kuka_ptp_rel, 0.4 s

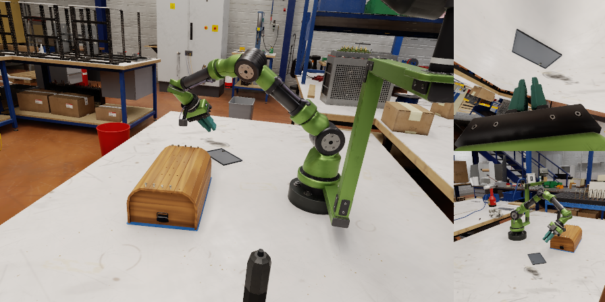R joints -9 47 -36 76 -42 97 50, 400 -215 140, -47 -48 -74, 88 -22 -42, 13. Camera 163 890 493, 14 -92 -37, -98 -18 7

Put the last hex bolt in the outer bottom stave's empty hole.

PTP_REL {A1 4.22, A2 9.11, A3 -5.55, A4 -2.44, A5 5.80, A6 -4.63, A7 24.72}
